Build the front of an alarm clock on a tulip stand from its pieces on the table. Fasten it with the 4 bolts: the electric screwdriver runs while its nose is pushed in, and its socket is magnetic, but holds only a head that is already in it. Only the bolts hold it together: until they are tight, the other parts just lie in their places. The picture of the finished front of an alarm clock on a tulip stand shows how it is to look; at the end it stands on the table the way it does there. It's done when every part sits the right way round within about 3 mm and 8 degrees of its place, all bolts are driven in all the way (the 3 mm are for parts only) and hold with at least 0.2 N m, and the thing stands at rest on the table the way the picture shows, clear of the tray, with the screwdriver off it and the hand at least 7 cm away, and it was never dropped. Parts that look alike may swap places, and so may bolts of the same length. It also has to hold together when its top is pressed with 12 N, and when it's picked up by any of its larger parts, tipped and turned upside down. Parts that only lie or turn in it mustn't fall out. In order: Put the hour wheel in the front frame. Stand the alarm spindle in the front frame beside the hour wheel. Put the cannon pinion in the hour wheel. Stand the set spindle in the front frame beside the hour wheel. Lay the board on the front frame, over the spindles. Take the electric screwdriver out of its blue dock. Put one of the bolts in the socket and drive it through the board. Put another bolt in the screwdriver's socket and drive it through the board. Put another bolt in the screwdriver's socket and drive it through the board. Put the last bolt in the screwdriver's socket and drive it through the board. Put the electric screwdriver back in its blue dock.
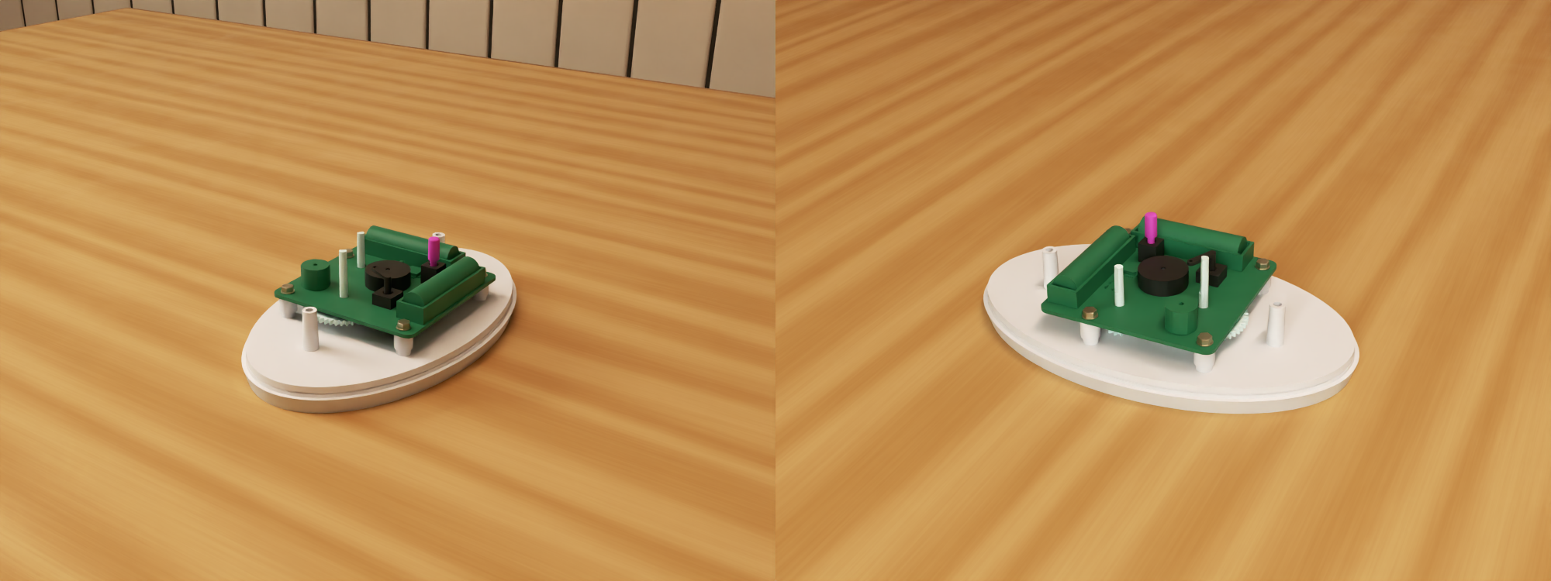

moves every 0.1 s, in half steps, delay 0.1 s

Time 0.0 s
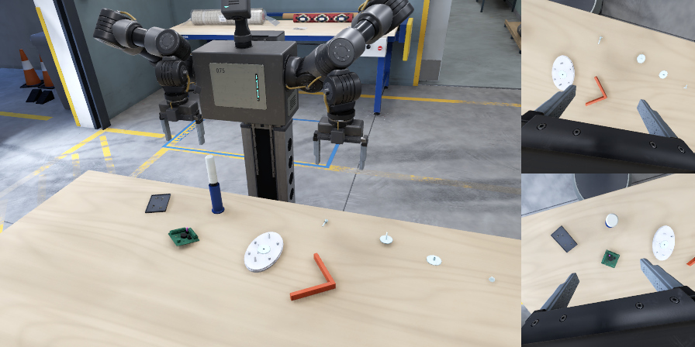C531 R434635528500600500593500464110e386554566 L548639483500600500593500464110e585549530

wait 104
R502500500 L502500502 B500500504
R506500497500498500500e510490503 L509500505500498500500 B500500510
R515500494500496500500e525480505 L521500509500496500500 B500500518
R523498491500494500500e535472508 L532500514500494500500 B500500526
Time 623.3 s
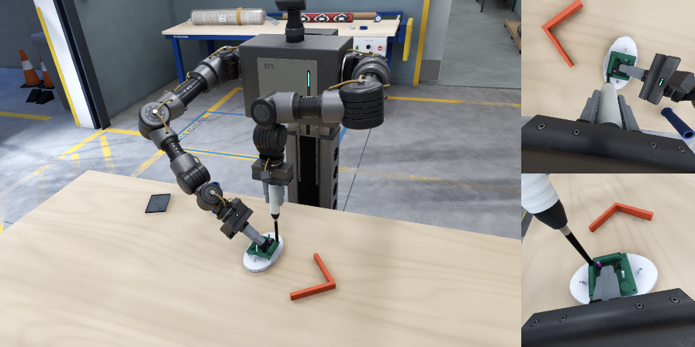C531 R491705482571561466457500410000e408623544 L501670488500600500410500543030e557586470

L498458500e502442512
L500470500
R498498502502502502500 L502484500e499472506
R495482503504504501514 L502492500e499476506
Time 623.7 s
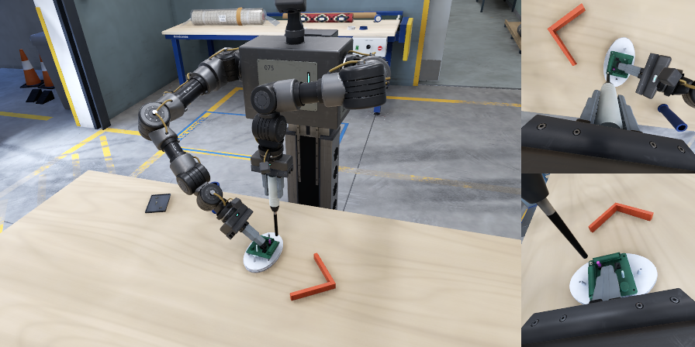C531 R490705483571561466457500410000e408623544 L501663488500600500410500543030e557578471

R486470509514512499509
R474468520525522495500 Le497484507
R456478532541536491500 L495496503500502500500
R438492544557550490500 L488494502500504500500e486478511
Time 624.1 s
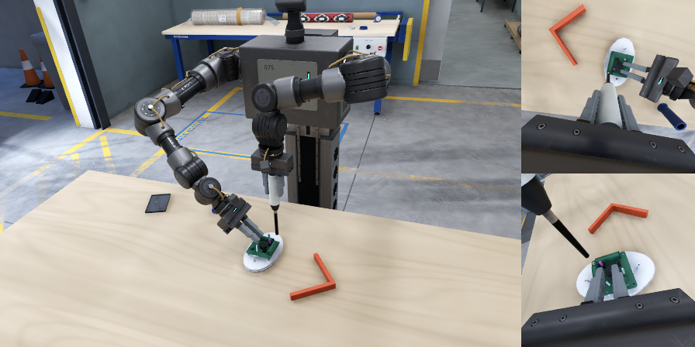C531 R486700485569565466447513416014e402618548 L501662488500600500410500543030e557574473

R429500550567560488500 L473488506500512500500e472466520
R423504553569566487500 L453480508500522500500e454454532
R422506557567570488504 L433470510500532500500
R422508557565572490500e460482545 L419464513500540500500
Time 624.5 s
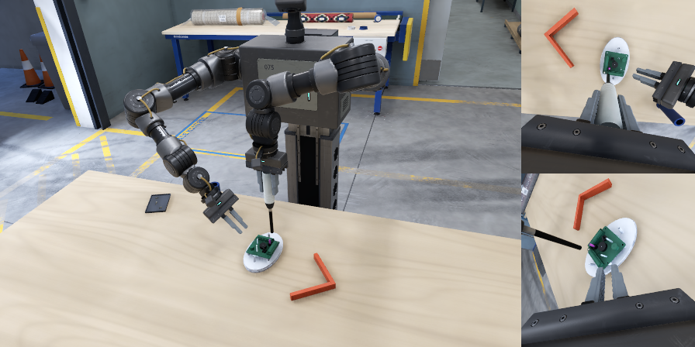C531 R471700496561574470422549461008e392614558 L494660489501600500415500553030e549567478

R420508558565574490500 L417464513498540500500
R422506555561578491500 L425468512498536500500
R424506555558580494500 L447476509500526502500
R424508555556580494500e473482545 L469486507500516502500
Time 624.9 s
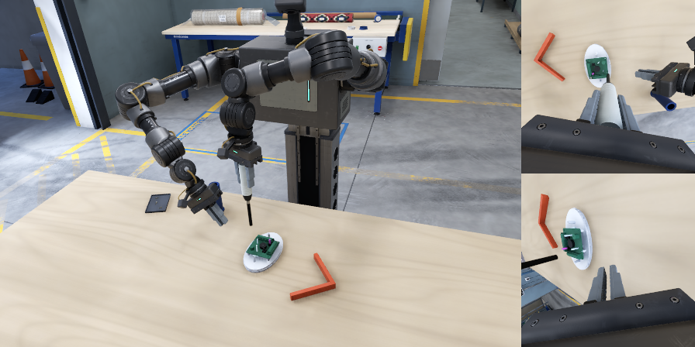C531 R455701507551582475423557530008e384611568 L478653491501600500433501574030e536563487

R423506553554582495500 L486494503
R423506553553584497500 L496496499500502500500
R422508555549586498500 L500498500
R422506555545588499500
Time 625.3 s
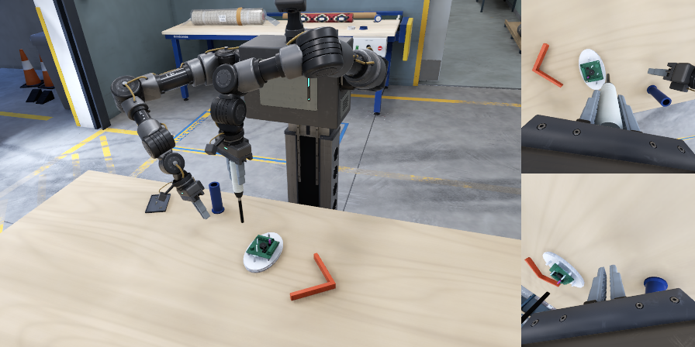C531 R439703519540589480461536585008e379609578 L475652492500600500436500577030e534563488

R420506558543588501500e481486545
R422504557541590502500
R422502557538592504500
R424502555534592505500
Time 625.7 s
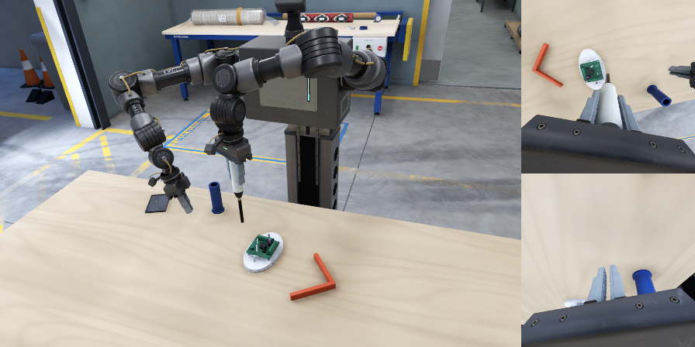C531 R422704531529595486522508597008e375607588 L475652492501600500436500577030e534563488

R422504555532594507500e488490541
R422506557528594508500
R422504555524594509500
R420504556523596512500e493494542
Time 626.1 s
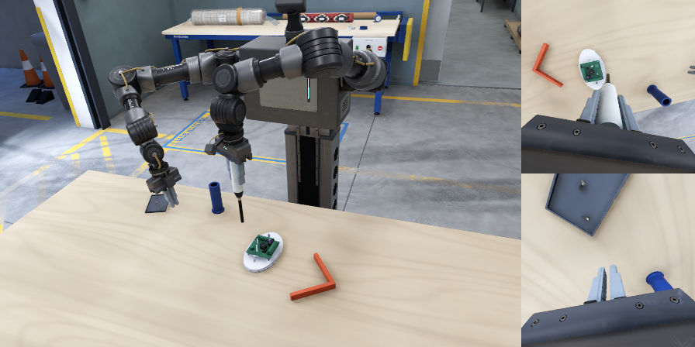C531 R406705542516598491578493562008e373606598 L475652492501600500436500577030e534563488

R425504553519592512500
R429506550515588513500
R442512543511574512500
R455512530506556509500
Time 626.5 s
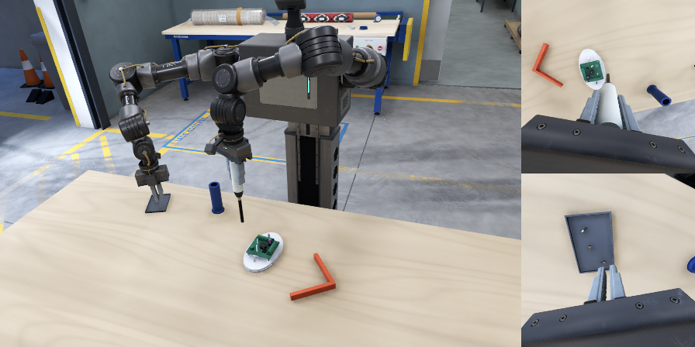C531 R390706553504600497600496501008e372606605 L475652492501600500436500577030e534562488

R474512520505534505500
R488508509503516503500
R498504502
hold
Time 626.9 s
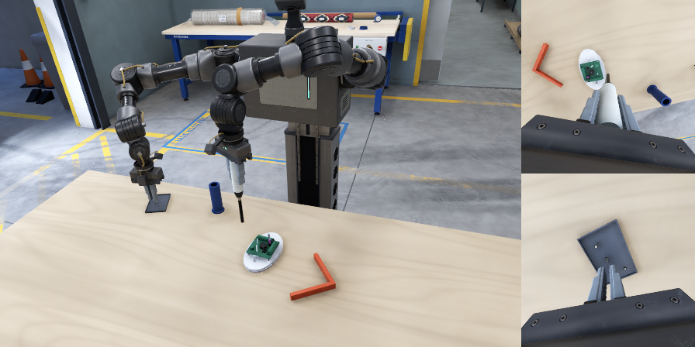C531 R385708557500600500598500479008e372607607 L475652492501600500436500577030e534562488

hold
hold
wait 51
R500500500
R500508500500498500500
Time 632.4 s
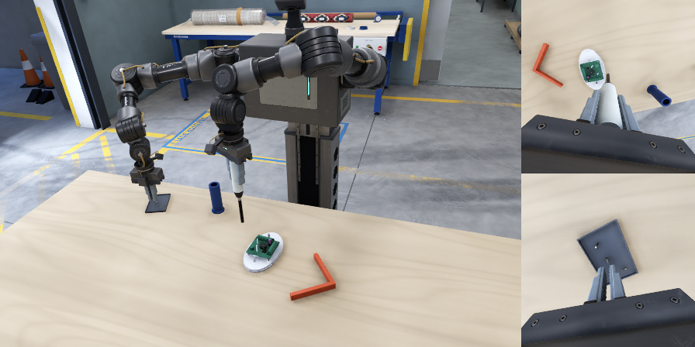C531 R386708557500600500598500479008e372607607 L475652492501600500436500577030e534562488

R502516500500494500500
R502520500500492500500
R500520500500492500500
R500520500
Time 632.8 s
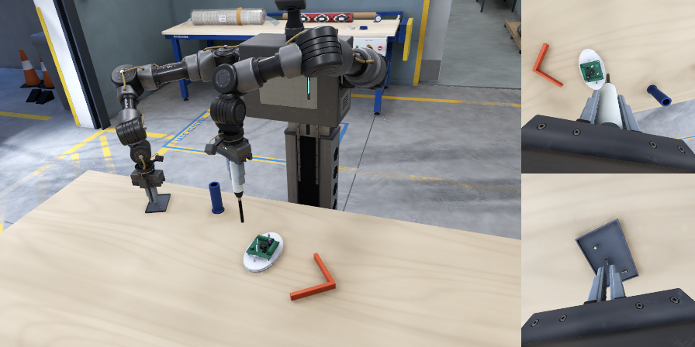C531 R386712556500600500599500483008e372609605 L475652492501600500436500577030e534562488

R502518500
R502512500
R500508500
hold
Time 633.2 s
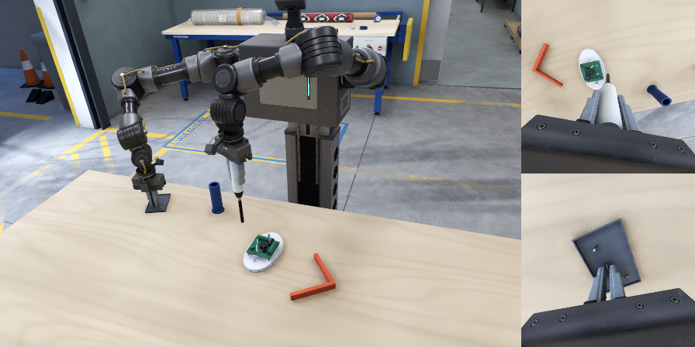C531 R386715556500600500599500485008e372610604 L475652492501600500436500577030e534562488

hold
R500502500500500500503
R500502500500500500503
R500502500500500500503
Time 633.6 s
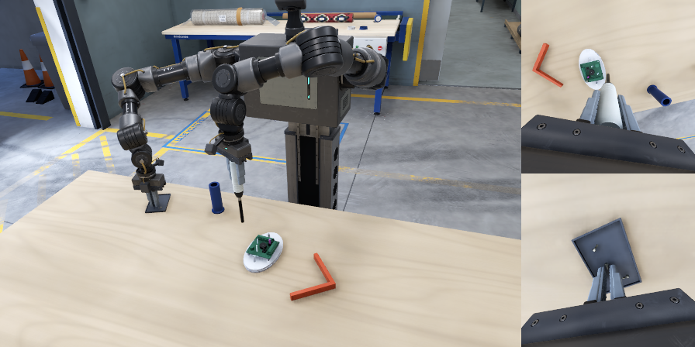C531 R386715556500600500599500485011e372610605 L475652492501600500436500577030e534562488

R500502502500500500496
R501502504
R501502506
R501502506
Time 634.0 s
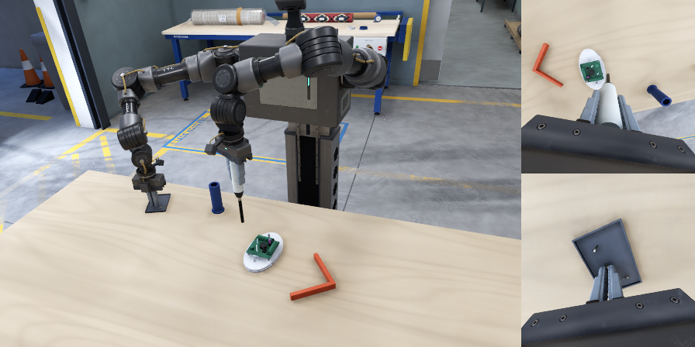C531 R386715557500600499599500485004e372610605 L475652492501600500436500577030e534562488

hold
hold
R500502502500500500495
hold
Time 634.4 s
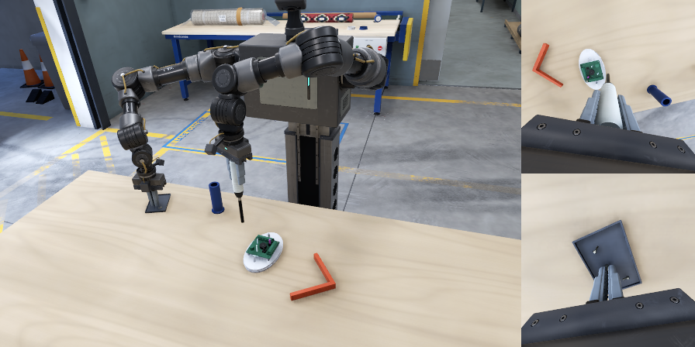C531 R386715557500600499599500485002e372610605 L475652492501600500436500577030e534562488

R500502502
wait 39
R502496500500498500500
R504484499500496498500
R509472492497486497500
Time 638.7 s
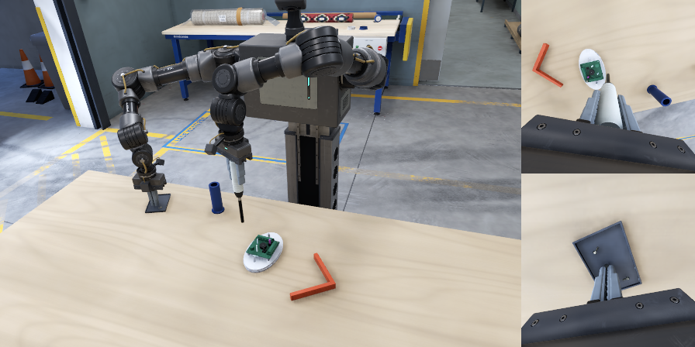C531 R386715557500600500599500486002e372610606 L475652492501600500436500577030e534562488

R521468485494468493500
R535472474491450488500
R550480465486430484500e500490492
R558488457480418482500
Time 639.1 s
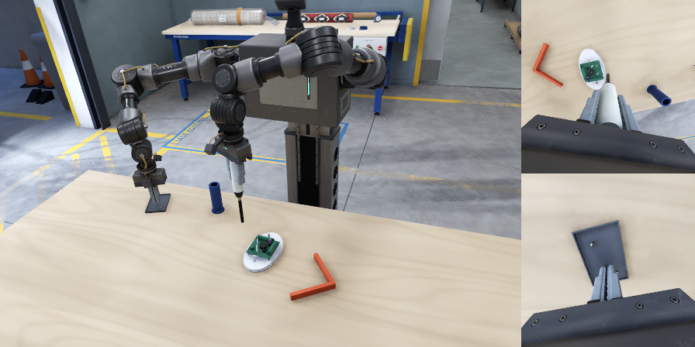C531 R391709553507600496599493512002e372607606 L475652492501600500436500577030e534562488

R560492455476414483500 L500500500
R560492455470412484500
R562490454467412487500e501502485
R562492456463414487500
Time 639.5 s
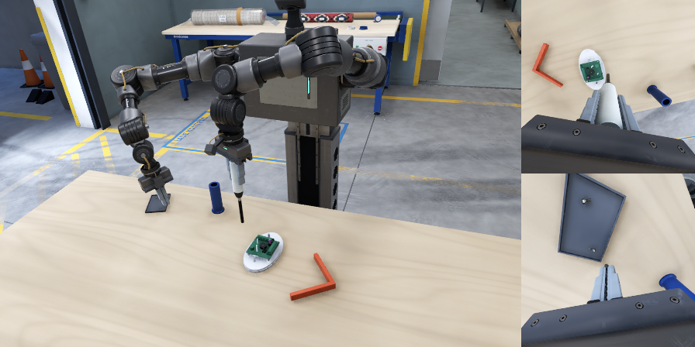C531 R404707544524596487571491569002e372608603 L475652492501600500436500577030e534563488

R562492454459414490500
R561490452455414491500
R562492454452418494500e506508478
R562490454448420495500
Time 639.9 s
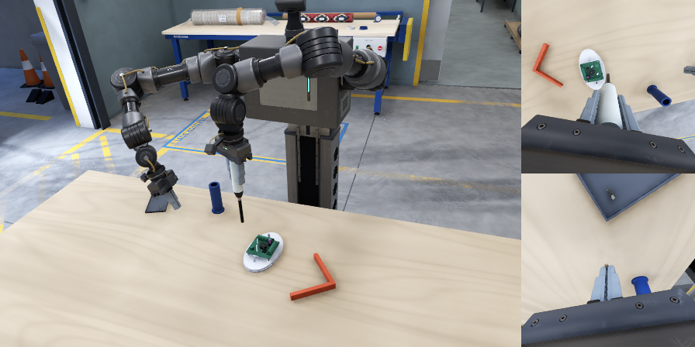C531 R417705534541589480518513597002e373610598 L475652492501600500436500577030e534563488

R562490454444422496500
R562492454440424498500
R560492455436428499500
R560492455433432502500e510518471
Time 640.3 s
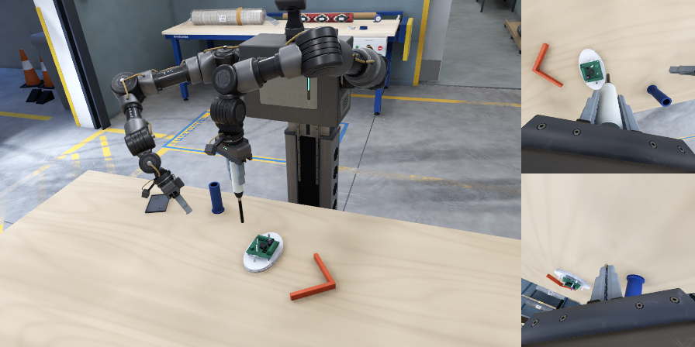C531 R430704525556578474467551580002e375614593 L475652492501600500436500577030e534563488

R562490454429434503500
R562488454427436505500
R560490457426440506500
R558488457424444506500
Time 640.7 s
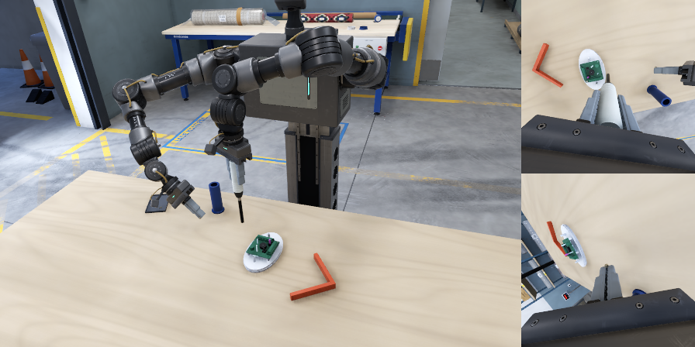C531 R442702515569565467440576524002e378618586 L475652492501600500436500577030e534562488

R558488457420448509500
R558486457418452509500e521528465
R558488457416456510500
R558488457415460512500
